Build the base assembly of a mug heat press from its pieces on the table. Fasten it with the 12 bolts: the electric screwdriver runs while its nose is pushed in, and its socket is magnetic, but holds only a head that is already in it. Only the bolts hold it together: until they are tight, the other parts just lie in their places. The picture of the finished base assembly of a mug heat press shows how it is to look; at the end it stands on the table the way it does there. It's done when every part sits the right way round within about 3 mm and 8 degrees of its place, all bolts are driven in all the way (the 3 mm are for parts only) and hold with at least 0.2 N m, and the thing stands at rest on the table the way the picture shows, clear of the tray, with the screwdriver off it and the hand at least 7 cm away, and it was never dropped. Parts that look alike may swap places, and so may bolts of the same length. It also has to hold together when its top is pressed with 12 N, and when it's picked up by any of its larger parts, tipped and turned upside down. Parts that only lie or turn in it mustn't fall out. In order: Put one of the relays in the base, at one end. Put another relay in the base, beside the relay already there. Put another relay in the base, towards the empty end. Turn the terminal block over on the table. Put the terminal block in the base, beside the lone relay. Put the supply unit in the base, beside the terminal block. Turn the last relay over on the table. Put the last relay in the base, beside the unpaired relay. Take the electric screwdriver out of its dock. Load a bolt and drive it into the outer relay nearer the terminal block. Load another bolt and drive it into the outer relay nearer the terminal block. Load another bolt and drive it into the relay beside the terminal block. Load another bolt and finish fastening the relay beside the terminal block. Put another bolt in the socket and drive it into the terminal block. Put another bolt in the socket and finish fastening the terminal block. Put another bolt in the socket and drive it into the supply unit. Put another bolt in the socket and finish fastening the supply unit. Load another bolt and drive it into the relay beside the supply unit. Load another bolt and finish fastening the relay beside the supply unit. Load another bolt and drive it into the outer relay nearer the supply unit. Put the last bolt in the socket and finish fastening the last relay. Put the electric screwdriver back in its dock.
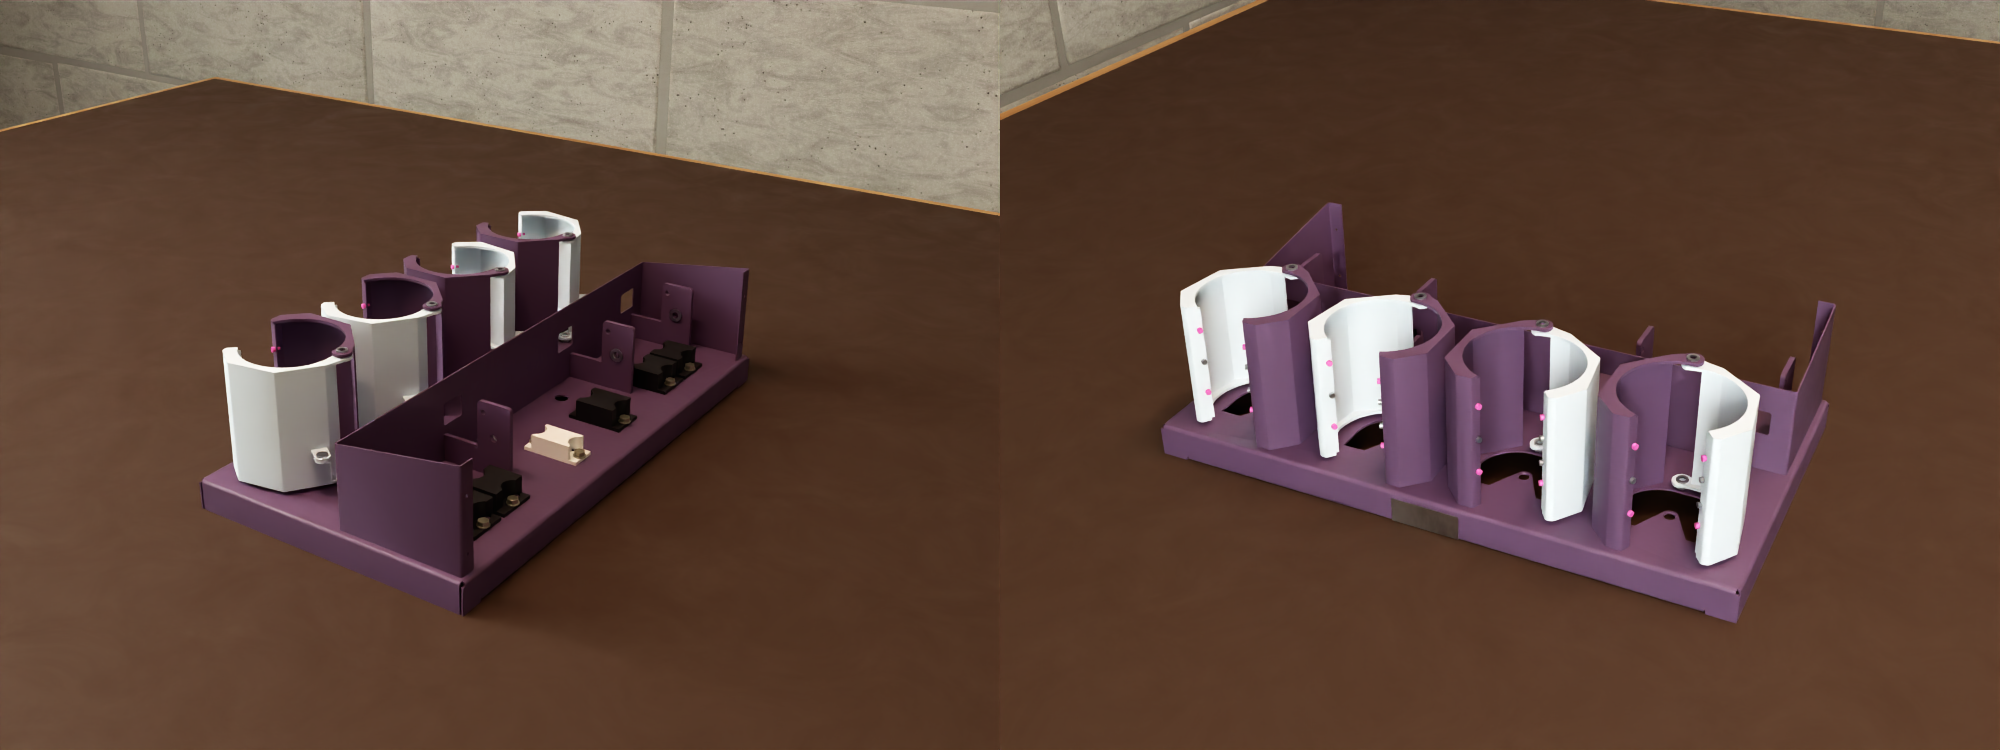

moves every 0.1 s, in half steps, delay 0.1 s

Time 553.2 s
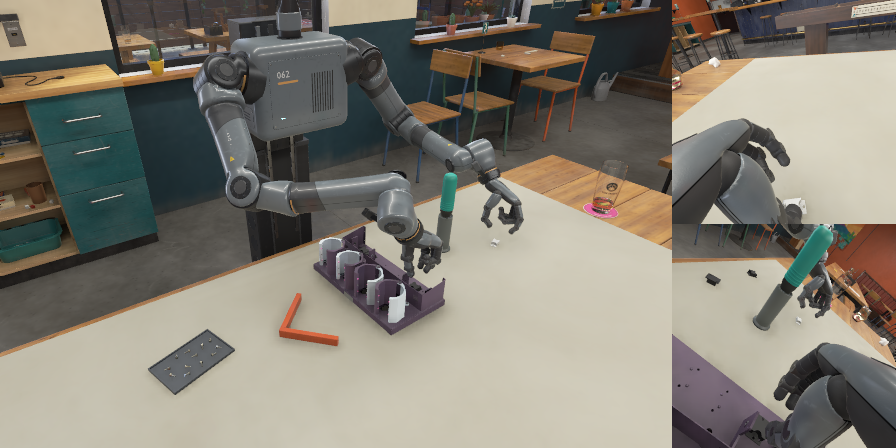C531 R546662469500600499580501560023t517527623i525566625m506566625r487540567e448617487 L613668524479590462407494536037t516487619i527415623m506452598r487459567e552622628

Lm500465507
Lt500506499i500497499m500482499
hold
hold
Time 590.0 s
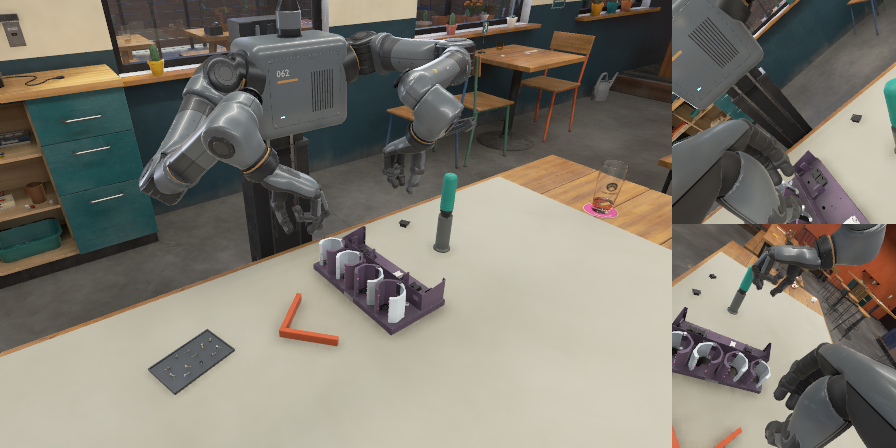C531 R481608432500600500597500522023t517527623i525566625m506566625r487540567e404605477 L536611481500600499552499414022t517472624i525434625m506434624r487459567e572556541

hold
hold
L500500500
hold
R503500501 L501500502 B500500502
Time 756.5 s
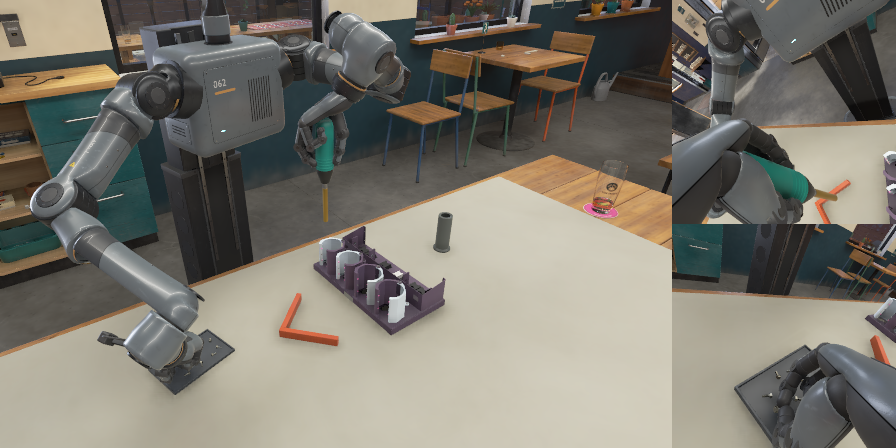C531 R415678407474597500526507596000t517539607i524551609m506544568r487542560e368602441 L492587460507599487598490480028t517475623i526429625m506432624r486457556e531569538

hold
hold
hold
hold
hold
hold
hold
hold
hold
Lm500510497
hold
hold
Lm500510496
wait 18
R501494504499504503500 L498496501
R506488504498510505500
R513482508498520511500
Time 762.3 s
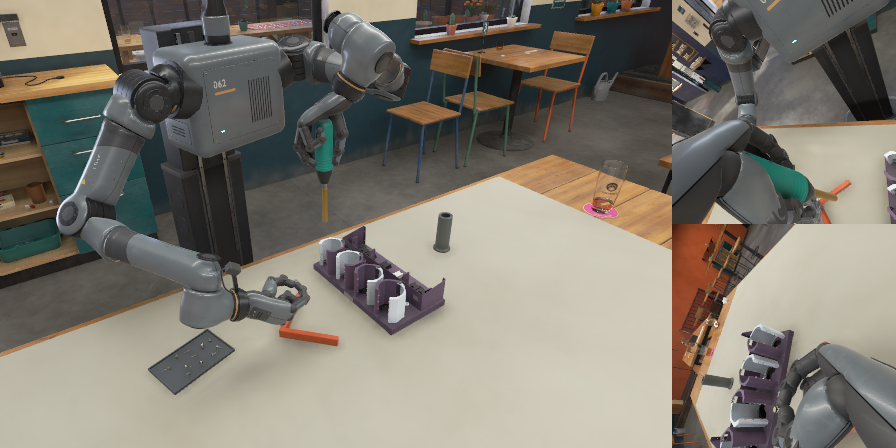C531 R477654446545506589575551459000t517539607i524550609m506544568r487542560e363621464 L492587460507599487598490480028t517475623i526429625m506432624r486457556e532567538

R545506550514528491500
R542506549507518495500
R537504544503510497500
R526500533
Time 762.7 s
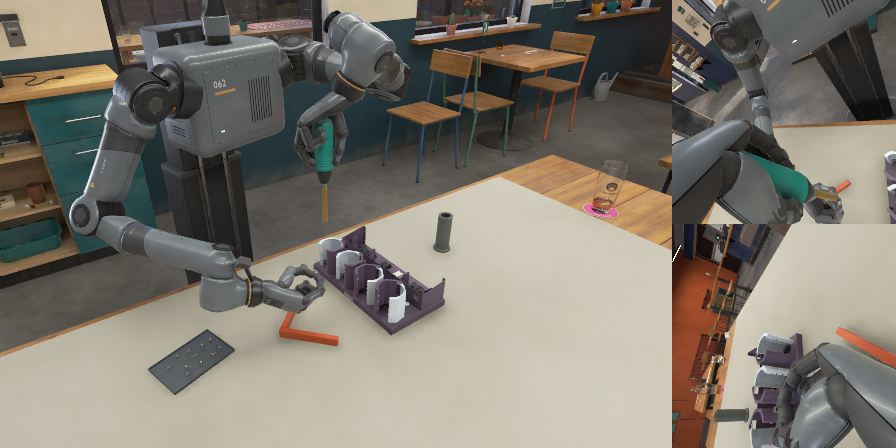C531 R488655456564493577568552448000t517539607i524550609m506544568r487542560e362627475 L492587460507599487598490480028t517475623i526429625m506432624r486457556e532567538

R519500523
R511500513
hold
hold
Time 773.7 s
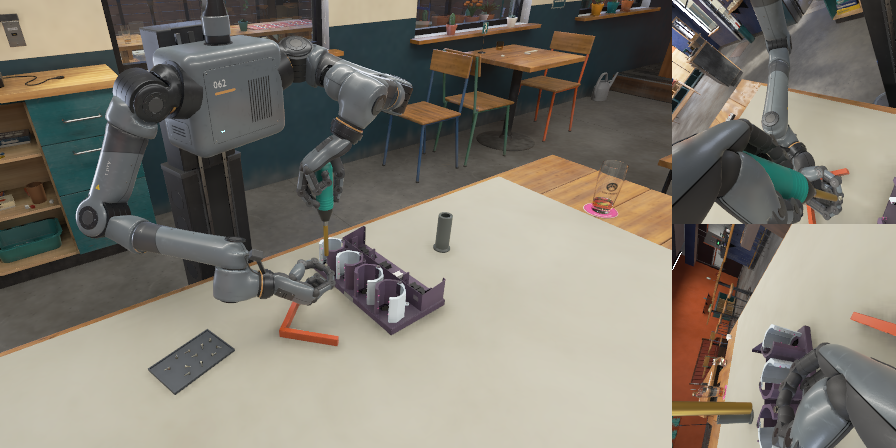C531 R492655461565492576568552448000t517539607i524550609m506544568r487542560e364628477 L492609460513599491598489519028t517475623i526429625m506432624r486457556e535579548

hold
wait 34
L500500500
L498504501
L499512503
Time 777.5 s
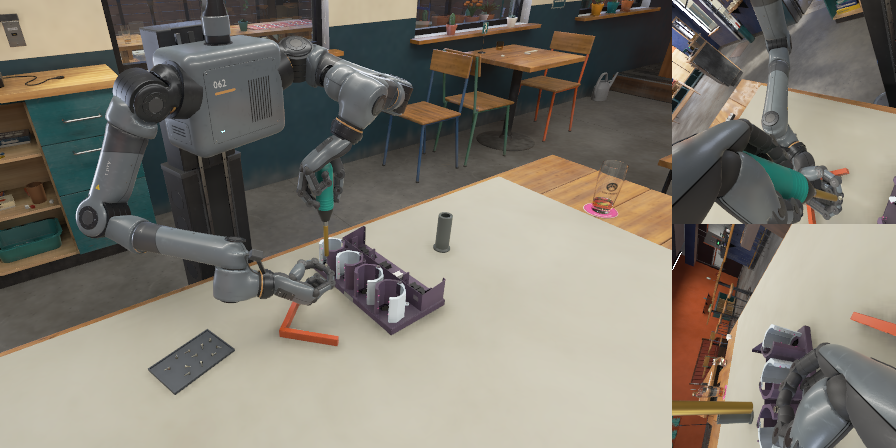C531 R492655461565492576568552448000t518539607i524550609m506544568r487542560e364628477 L492609460513599491598489519028t517475623i526429625m506432624r486457556e535580548

Ri500498499 L497520503
L497520503
L498516501
R501498502 L500510500
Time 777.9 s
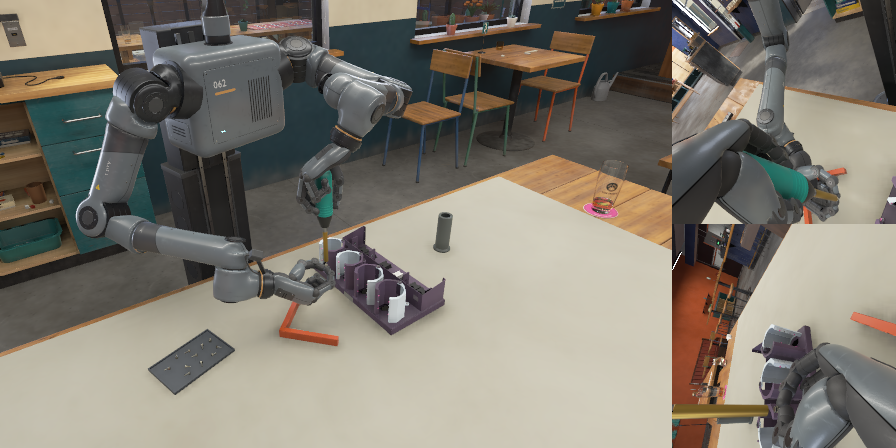C531 R492655461565492576568552448000t518539607i524550609m506544568r487542560e364628477 L492614460513599491598489519028t517475623i526429625m506432624r486457556e535582549

L498504501
L498502501
L500500500
L501500502500496500500
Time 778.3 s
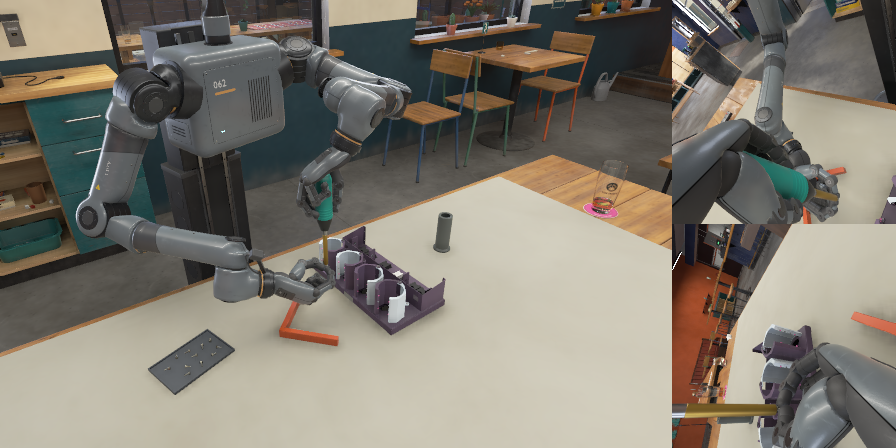C531 R492655461565492576568552448000t517539607i524550609m506544568r487542560e364628477 L491615460513599491598489519028t517475623i526429625m506432624r486457556e534582549

L501500504500492500500
L499498503500490500500
L496496499500492500500
hold
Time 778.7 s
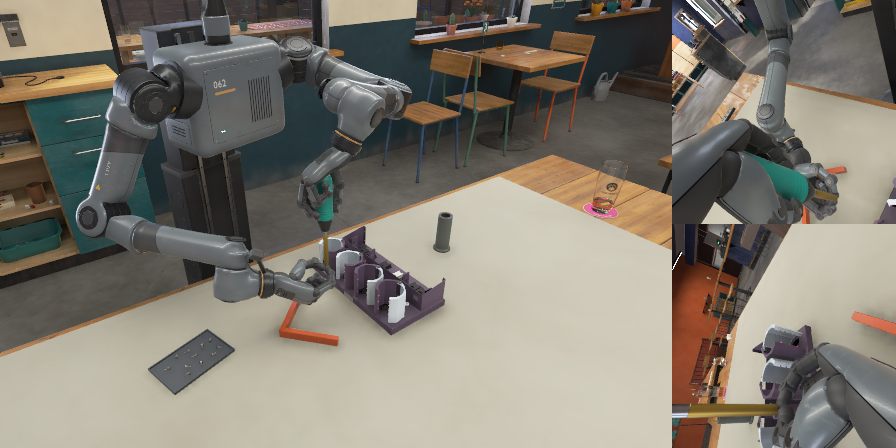C531 R492655461565492576568552448000t517539607i524550609m506544568r487542560e364628477 L492616460514599492596489524028t517475623i526429625m506432624r486457556e535583550

L501498497500506500500
L504498499498512501500
L501498504498514501500
L498498505500512500500
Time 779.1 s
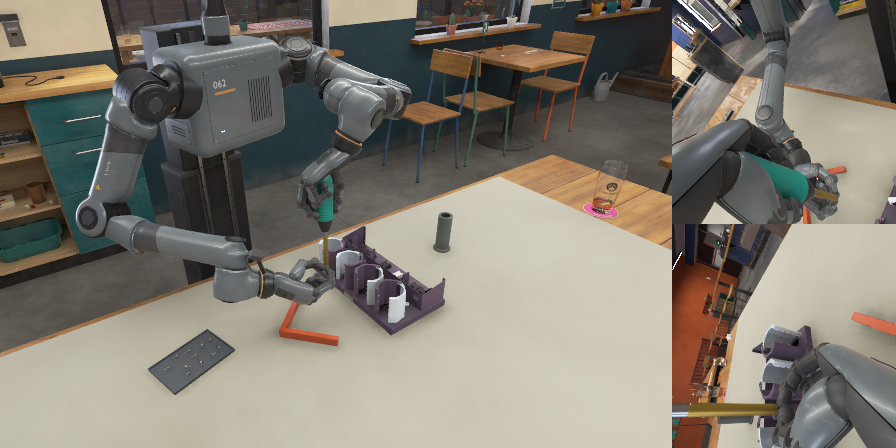C531 R492655461565492576568552447000t517539607i524550609m506544568r487542560e364628477 L492616460513599491597489520028t517475623i526429625m506432624r486457556e535583549

L496498499500510500500
L497498497500506500500
L499498498500500500500
L503500501500494500500
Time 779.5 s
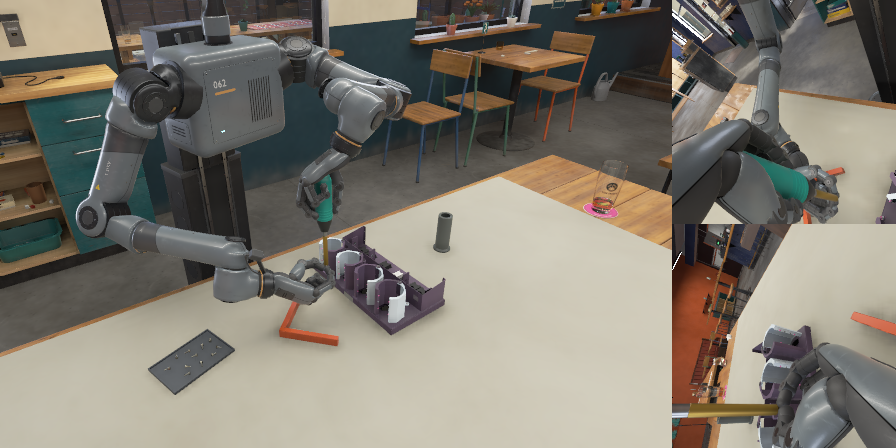C531 R492655461565492576568552448000t517539607i524550609m506544568r487542560e364628477 L491616460513599490598489514028t517475623i526429625m506432624r486457556e534583548

L501500502498490501500
L499502503498492501500
L499500503
L500496500
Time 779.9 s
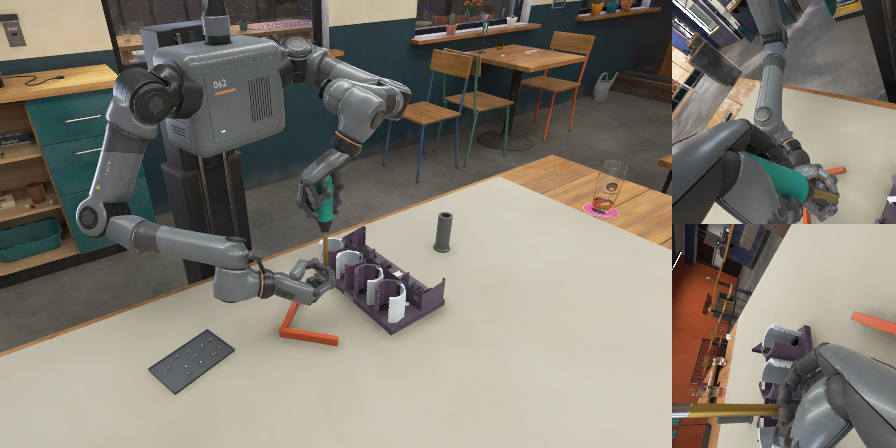C531 R492655461565492576568552448000t517539607i524550609m506544568r487542560e364628477 L491616460513599491598489519028t517475623i526429625m506432624r486457556e534583549

L500492500
R500500500 L500488500
L498486501
R498502501 L498486501
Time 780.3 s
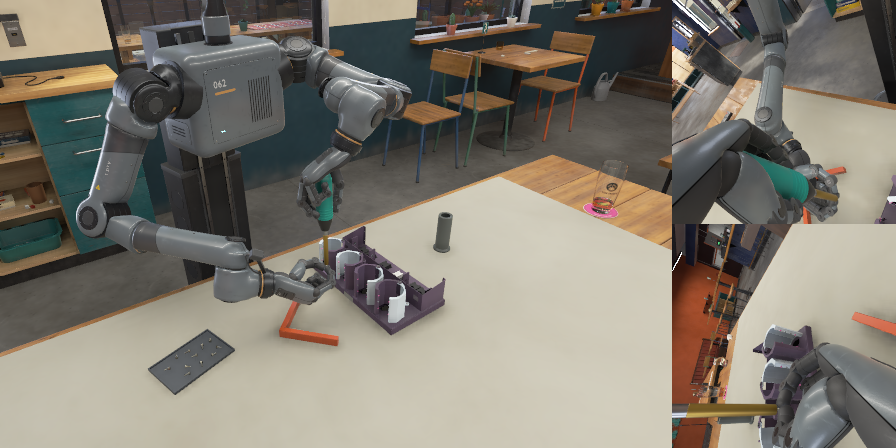C531 R492655461565492576568552448000t518539607i524550609m506544568r487542560e364628477 L492615460513599491598489519028t517475623i526429625m506432624r486457556e534583549

Rt500502499i500497499
hold
Rt500502499
hold
Ri500499499
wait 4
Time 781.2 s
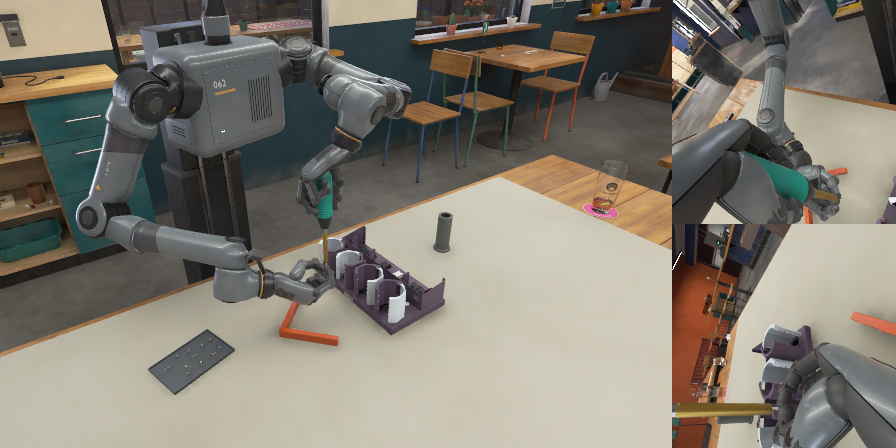C531 R492655461565492576568552448000t518540607i524549608m506544568r487542560e364628477 L491614460513599490598489519028t517475623i526429625m506432624r486457556e535582549

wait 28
Lt502474491
Li499516495
hold
hold
Ri500498499
Ri500499499
Ri500498499
Ri500499499
hold
Lt503473492
hold
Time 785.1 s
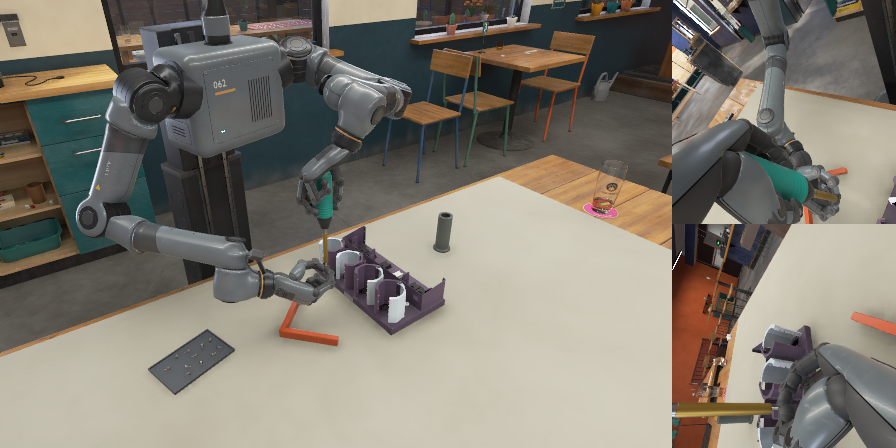C531 R492655461565492576568552448000t518540607i524549608m506544568r487542560e364628477 L491614460513599490598489519028t517475624i526429624m506432624r486457556e535582549

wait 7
Lt504473491
hold
hold
Li499516496
Li499516496
Li499516496
hold
hold
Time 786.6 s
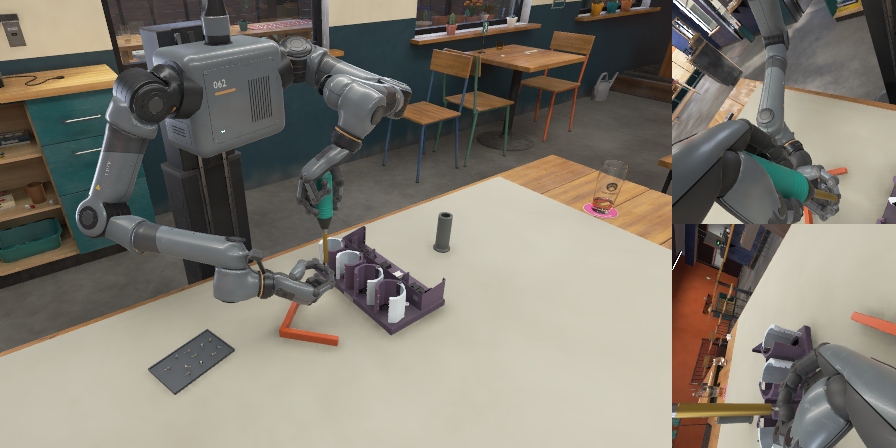C531 R492655461565492576568552448000t518540607i524549608m506544568r487542560e364628477 L491614460513599490598489519028t517475624i526429625m506432624r486457556e535582549

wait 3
Lt503473491
Rt500499500i500502500m500500502r500499502 L501494502
Rt500495501i501508501m500500505r500499505 L500490500
R497500499t500493501i501510501m500500506r500499505 L498486501
R494500494t500497501i501505501m500500505r500499504 L498484501
R483500483t500494500i501506500 L503482501
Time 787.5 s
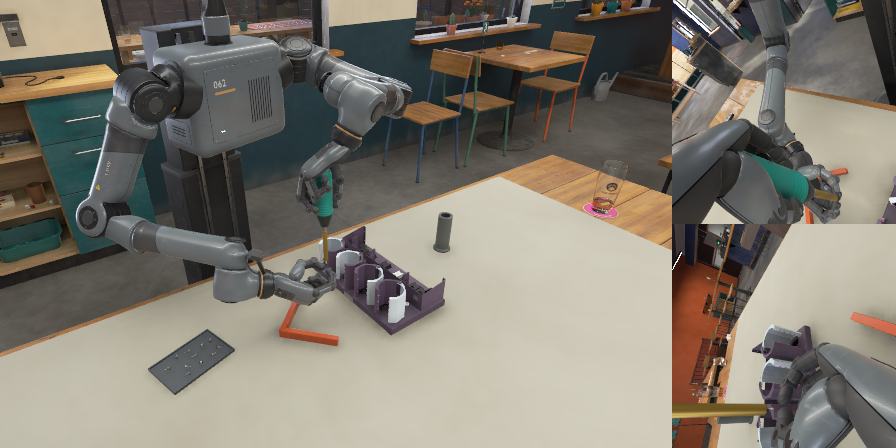C531 R492655461565492576568552448000t518535607i525557609m506544573r487540565e364628477 L491612460513599490598489519028t517475624i526429625m506432624r486457556e535582549

R472498469499500503500t500496500 L509478501
R458496458496500506500r500500501 L522472501500504500500
R444494448488500508500 L538470499502508499500
R430492444481500513500 L559470500500512500500
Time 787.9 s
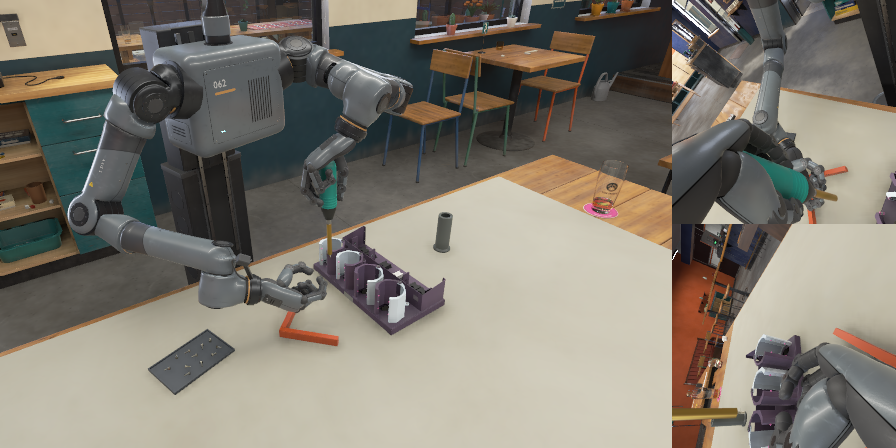C531 R485655453565496576566552446005t517531607i525561609m506544575r487540567e361626475 L495608460513599490598489517028t517475624i526429625m506432624r486457556e535580548

R420494445475500519500 L578476500500514500500
R415498449468500524500 L594492501500516500500
R411502451465500527500 L600508501499516498500
R411506451465500527500 L602520501499516498500e501486496
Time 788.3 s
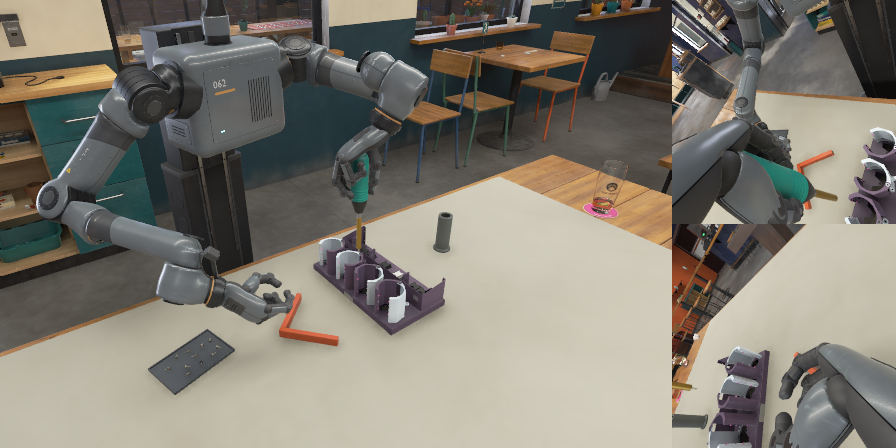C531 R464656440563526573556549433005t517531608i525562609m506544575r487540567e345613471 L516605460512599488599489505028t517475624i526429625m506432624r486457556e536576548

R411508453465500527500 L598530502501516497500
R413510452463502528500 L590544503502516499500i499516496
R414512454463502528500 L579558502500516500500i499516496
R414516454463500528500 L571570503499516498500i499516496
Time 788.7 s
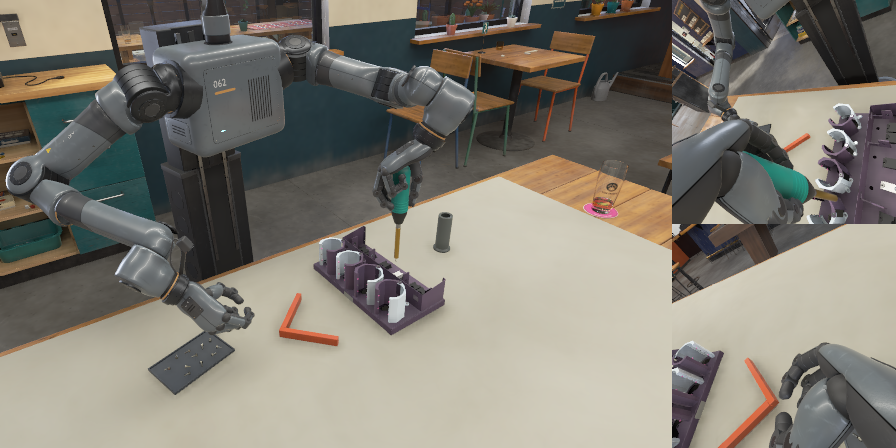C531 R447658430557554562547541422005t517531608i525562609m506544575r487540567e338603472 L534613460510599488599489494028t517475624i526429625m506432624r486457556e535575546

R415520456463500528500 L556576502499516498500
R415524456463502528500 L539572501499514498500
R415526456465502527500 L523560500501510497500
R415532456465502527500 L513540500501506496500
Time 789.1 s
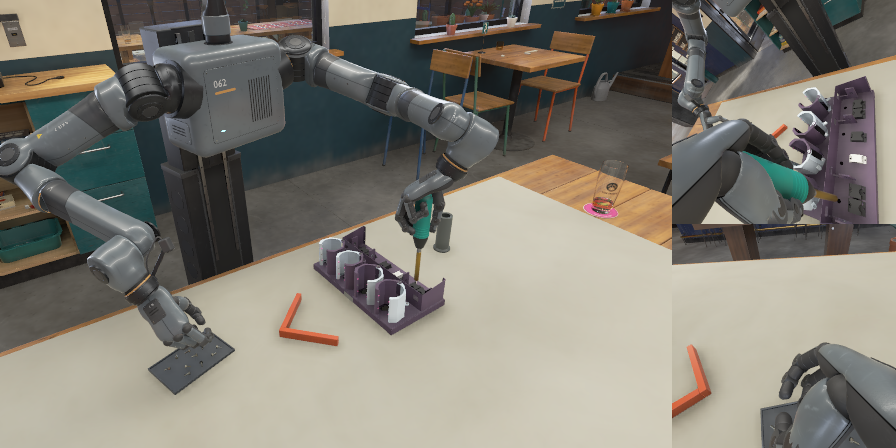C531 R428664419543579543539527412005t517531608i525562609m506544575r487540567e331595476 L545629461508599486598489483028t517475624i526429625m506432624r486457556e532578541

R420540460465502527500 L504522501499504498500
R436542467468502524500 L503508501
R451540475473500520500
R467530484481500513500 L500498500499500498500
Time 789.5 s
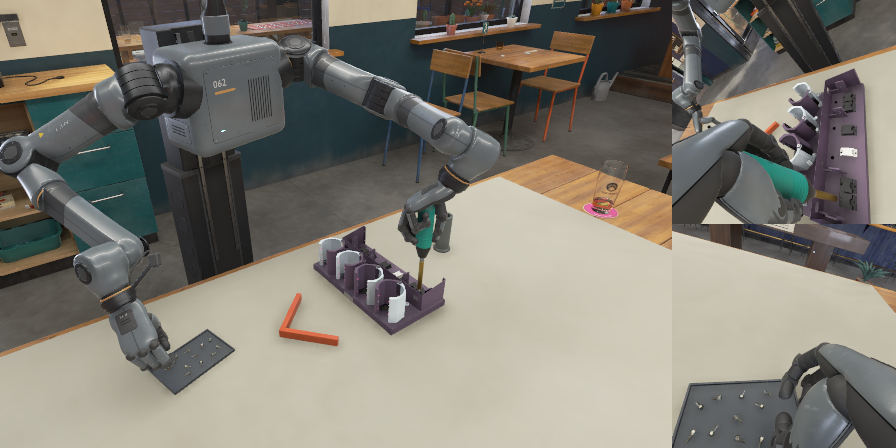C531 R412672410527594522535512407005t517531608i525562609m506544575r487540567e329595483 L546634461509599486597489480028t517475624i526429625m506432624r486457556e530579538

R480522492488502508500 L498498501
Lt502473491
R498502501498500501500
R500500500
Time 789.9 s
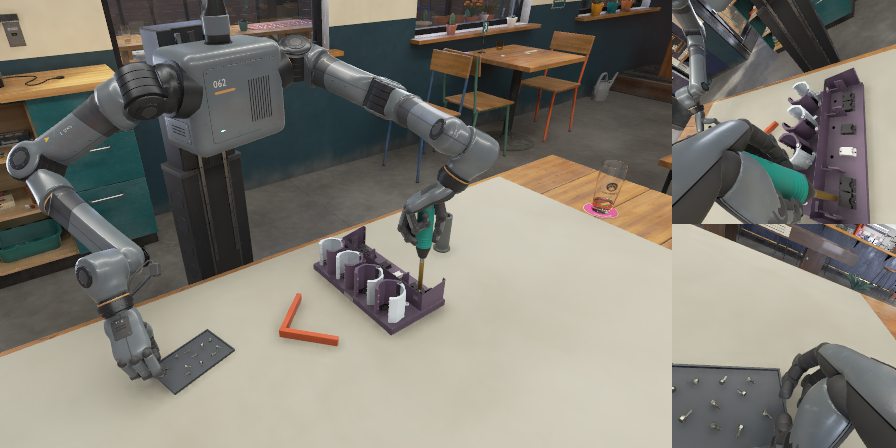C531 R408676408521597514534506406005t517531608i525562609m506544575r487540567e330600487 L546634461510599486597488480028t517475624i526429625m506432624r486457556e530579539

Lt503473491i499515496
hold
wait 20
Lt504473491
hold
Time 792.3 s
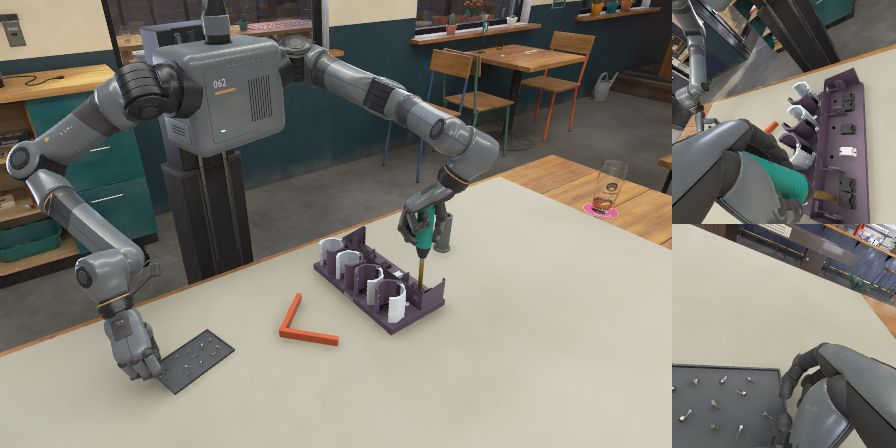C531 R408676408522597515534507406005t517531608i525562609m506544575r487540567e330600487 L546634461509599486597488480028t517475624i526429625m506432624r486457556e530579539

hold
Lt503473491m499509497
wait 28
Li499516496
Li499516496
Li499516496
Lt502473491i499516496
Li499516496
Li499516496
